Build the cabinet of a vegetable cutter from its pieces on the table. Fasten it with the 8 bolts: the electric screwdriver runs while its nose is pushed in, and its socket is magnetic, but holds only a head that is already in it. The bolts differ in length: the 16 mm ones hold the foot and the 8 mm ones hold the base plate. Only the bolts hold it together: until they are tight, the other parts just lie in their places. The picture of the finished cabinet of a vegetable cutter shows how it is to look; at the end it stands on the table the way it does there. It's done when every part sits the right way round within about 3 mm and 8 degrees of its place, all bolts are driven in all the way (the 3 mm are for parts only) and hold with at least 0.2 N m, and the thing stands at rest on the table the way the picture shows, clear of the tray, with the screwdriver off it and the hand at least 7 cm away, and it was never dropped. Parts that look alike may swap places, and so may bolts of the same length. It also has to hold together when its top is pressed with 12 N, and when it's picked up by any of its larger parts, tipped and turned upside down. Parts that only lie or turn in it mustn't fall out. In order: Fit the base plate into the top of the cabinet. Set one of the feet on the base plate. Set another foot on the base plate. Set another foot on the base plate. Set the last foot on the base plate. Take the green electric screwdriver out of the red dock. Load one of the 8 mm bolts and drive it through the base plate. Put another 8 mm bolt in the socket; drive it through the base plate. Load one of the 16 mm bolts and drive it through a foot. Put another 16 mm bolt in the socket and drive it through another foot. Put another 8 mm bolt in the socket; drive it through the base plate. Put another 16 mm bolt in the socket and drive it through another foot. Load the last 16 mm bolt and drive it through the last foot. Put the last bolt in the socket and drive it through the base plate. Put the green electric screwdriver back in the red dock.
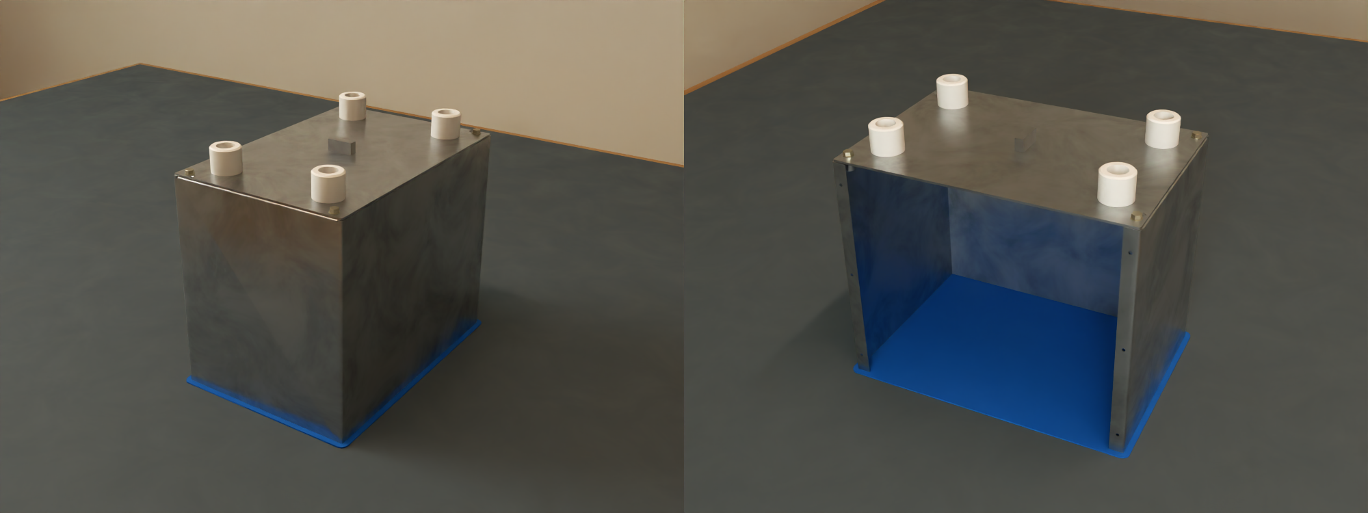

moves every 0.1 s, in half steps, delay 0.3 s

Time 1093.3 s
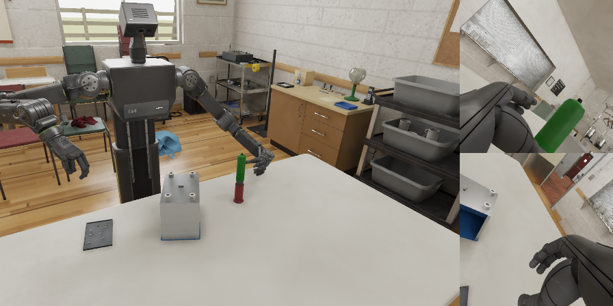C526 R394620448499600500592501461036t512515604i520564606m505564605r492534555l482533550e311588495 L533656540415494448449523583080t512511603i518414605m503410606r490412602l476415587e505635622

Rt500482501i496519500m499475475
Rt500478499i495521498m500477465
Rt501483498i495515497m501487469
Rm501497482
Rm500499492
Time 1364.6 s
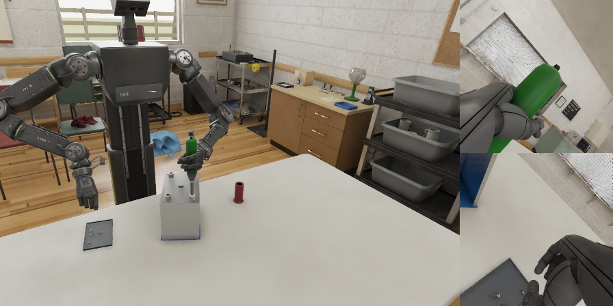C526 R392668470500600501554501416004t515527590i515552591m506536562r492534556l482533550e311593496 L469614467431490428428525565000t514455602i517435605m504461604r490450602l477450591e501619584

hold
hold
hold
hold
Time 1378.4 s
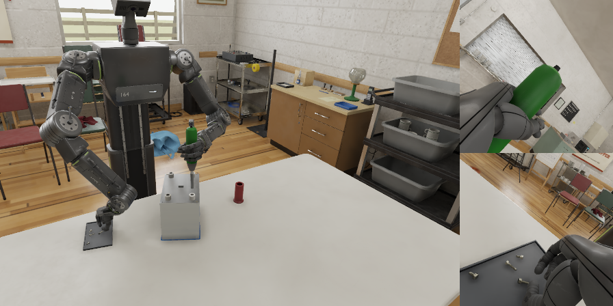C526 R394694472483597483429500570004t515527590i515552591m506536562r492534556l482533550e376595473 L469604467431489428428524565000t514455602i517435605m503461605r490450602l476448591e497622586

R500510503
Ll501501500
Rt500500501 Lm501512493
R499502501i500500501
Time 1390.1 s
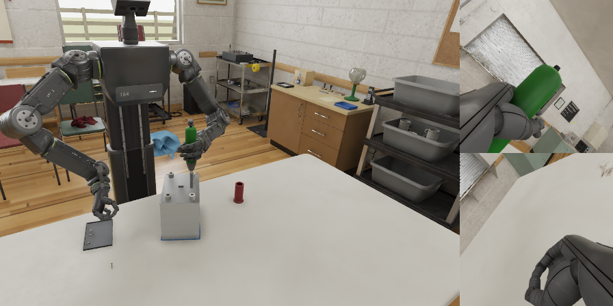C526 R414667458587531462452543423000t515534590i516542590m506538553r491536547l482535543e346590472 L468604467431489428428524565000t514455602i517435605m504461604r490450602l476450591e497622586

Ri500495498 L497498503
hold
R499498501
Rt501506497i501495497
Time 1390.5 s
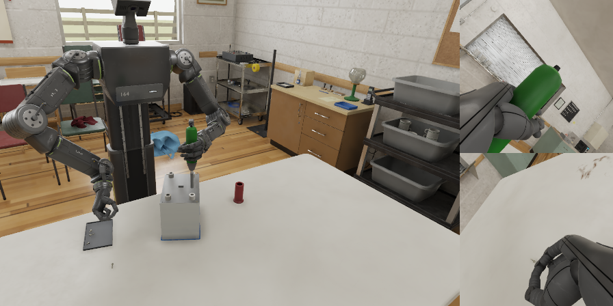C526 R413670459582538456443546432000t515534590i517542591m506538553r491536547l482535543e350589471 L469604467431489428428524565000t514455602i517435605m504461604r490450602l476450591e497622586

Ll501501500
hold
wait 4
Lm501513493
hold
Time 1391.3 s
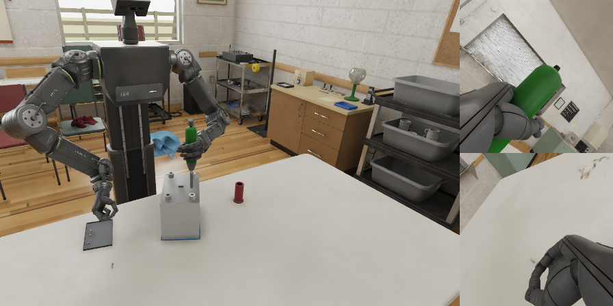C526 R413669459582538456443546432000t515534590i516542591m506538553r491536547l482535543e350589471 L469604467431489428428524565000t514455602i517435605m504461605r490450602l477450591e497622586

hold
hold
hold
hold
hold
hold
hold
hold
hold
Lt500475486
hold
hold
hold
hold
hold
hold
hold
hold
hold
hold
hold
hold
hold
hold
hold
hold
hold
hold
hold
hold
hold
hold
hold
hold
hold
hold
hold
hold
hold
hold
hold
hold
hold
hold
hold
hold
hold
hold
hold
hold
hold
hold
hold
hold
hold
hold
hold
hold
hold
hold
hold
hold
hold
hold
hold
hold
hold
hold
hold
hold
Lm501513492
hold
hold
hold
Lm501512494
hold
hold
hold
hold
hold
hold
hold
hold
hold
hold
hold
hold
hold
hold
hold
hold
hold
hold
hold
hold
hold
hold
hold
hold
hold
hold
hold
hold
hold
hold
hold
hold
hold
hold
hold
hold
hold
hold
hold
hold
hold
hold
hold
Lt499474485
hold
hold
hold
hold
hold
hold
hold
hold
hold
hold
hold
hold
hold
hold
hold
hold
hold
hold
hold
hold
hold
hold
hold
hold
Lt500475486
hold
hold
hold
hold
hold
hold
hold
hold
hold
hold
hold
hold
hold
hold
hold
hold
hold
hold
hold
hold
hold
hold
hold
hold
hold
hold
hold
hold
hold
hold
hold
hold
hold
hold
hold
hold
hold
hold
hold
hold
hold
hold
hold
hold
hold
hold
hold
hold
hold
hold
hold
hold
hold
hold
hold
hold
hold
hold
Lm501512494
hold
hold
hold
hold
hold
hold
hold
hold
hold
hold
hold
hold
hold
hold
hold
hold
hold
hold
Lm501513493
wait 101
Lm501513492
hold
Lm501513493
hold
hold
hold
hold
hold
hold
hold
hold
hold
hold
hold
hold
hold
hold
hold
hold
hold
hold
hold
hold
hold
hold
hold
hold
hold
hold
hold
hold
hold
hold
hold
hold
hold
hold
hold
hold
hold
hold
hold
hold
hold
hold
hold
hold
hold
hold
hold
hold
hold
hold
hold
hold
Lm501512493
hold
hold
hold
Lm501512494
hold
hold
hold
hold
hold
hold
hold
hold
hold
hold
hold
hold
hold
hold
hold
hold
hold
hold
hold
hold
hold
hold
hold
hold
hold
hold
hold
hold
hold
hold
hold
hold
hold
hold
hold
hold
hold
hold
hold
hold
hold
hold
hold
hold
hold
hold
hold
Rt501505497i501496497m500500501r500500501
Rt500500499i500502499m500498503r501498502l501499503 L500496503
Rt500495500i499507500m500499505r501499504l501498505 L500490503
R497496506t500493500i499509501m500498507r500499507l501498506e492504503 L500484503
R493494507501500501500i499507501m499500505 L499484504
R486492509504500501500m499501505l500499502e472500506 L500490503
R483490509513500504500l500500501e460492506 L500500503
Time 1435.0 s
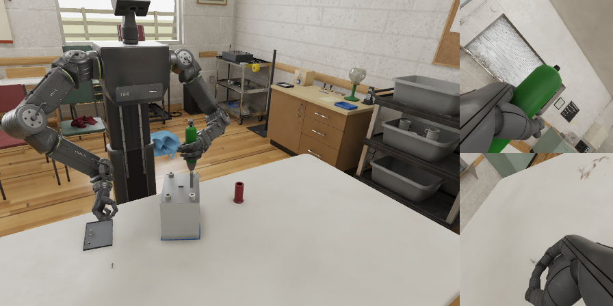C526 R413669459582538456443546432000t515534590i516543591m506536555r492535548l482535544e350589471 L469604467431489428428524565000t514455602i517435605m504462604r490450602l477450591e497622586

R480492509521500507500r500500501l500500501e451486508 L500506503
R483492509531502508500e444478509 L500508503
R485492507540502508500e446474509
R489492506545502508500
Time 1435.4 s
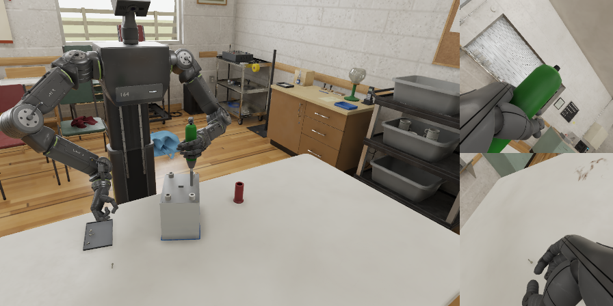C526 R411669460581540457442547433004t515528590i515551592m505536562r491534555l482533549e346589471 L469602467431489428428524565000t514455602i517435605m504462604r490450602l477450591e498621586

R489492506548504508500
R490494504547506507500
R489496506547510507500
R487500507545514508500
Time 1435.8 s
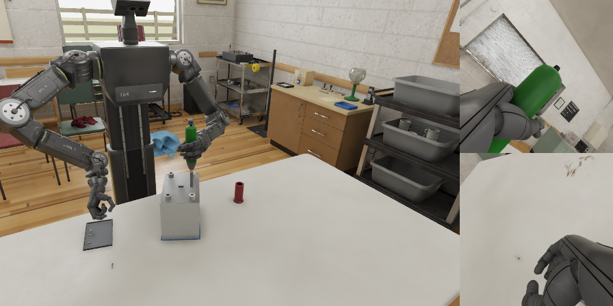C526 R408668461579550464439555443004t515527590i515551592m505537562r491534555l482533550e338585473 L469603467431489428428524565000t514455602i517435605m504462604r490450602l477450591e496622586

R487502507544520510500
R486504509541524510500
R485506510538528510500
R483508509537530511500
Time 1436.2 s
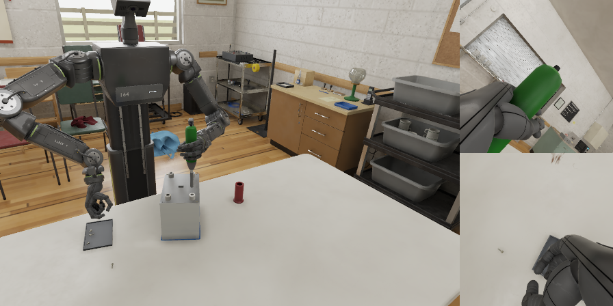C526 R406668462575563477434566465004t515527590i515551592m505537562r491534555l482533550e335578472 L469603467431489428428524565000t514455602i517435605m504462604r490450602l477450591e496622586

R482510510535532510500
R482512510535534510500
R482512510535536507500
R482512510534536505500
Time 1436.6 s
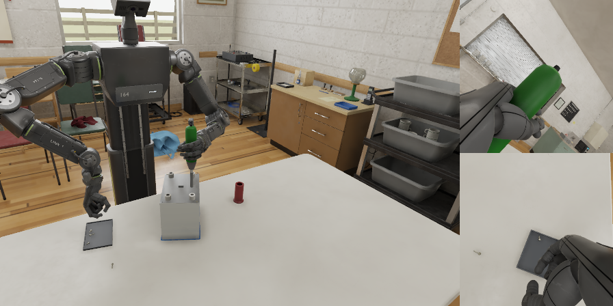C526 R404670463569570481428568487004t515527590i515551592m505537562r491534555l482533550e336575470 L469603467431489428428524565000t514455602i517435605m504462604r490450602l477450591e496622586

R480514509533536504500
R479516510531538503500
R479518510530538501500
R479520510528540500500
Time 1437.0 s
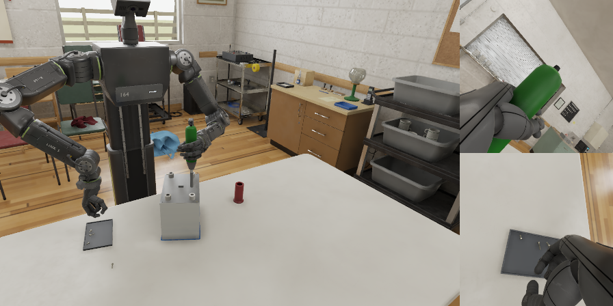C526 R400672464561577484425563519004t515527590i515551592m505537562r491534555l482533550e337574470 L469603467431489428428524565000t514455602i517435605m504462604r490450602l477450591e496622586

R480522511527538501500
R482524510523536505500
R480524511516528513500
R482524510509516523500
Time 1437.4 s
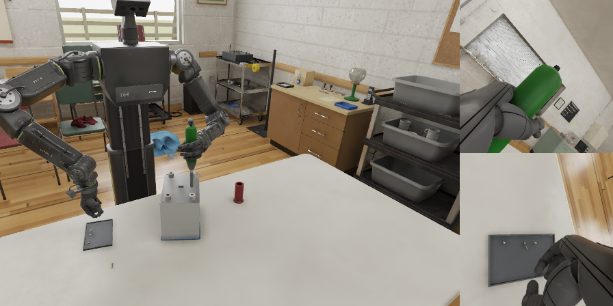C526 R397675466558580485430558542004t515527590i515551592m505537562r491534555l482533550e336576471 L469603467431489428428524565000t514455602i517435605m504462604r490450602l477450591e496622586

R482524510503504531500
R485524510496492538500
R487524510492486543500
R490522510492482545500
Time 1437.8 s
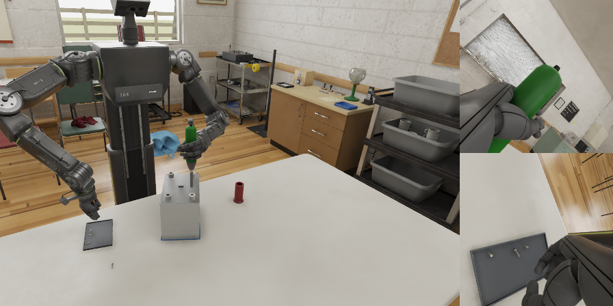C526 R393680467550585484438548563004t515527590i515551592m505537562r491534555l482533550e337578471 L469603467431489428428524565000t514455602i517435605m504462604r490450602l477450591e496622586

R493522507491484547500
R493522507492484548500
R494522506493484547500e599530499
R497522506495484548500
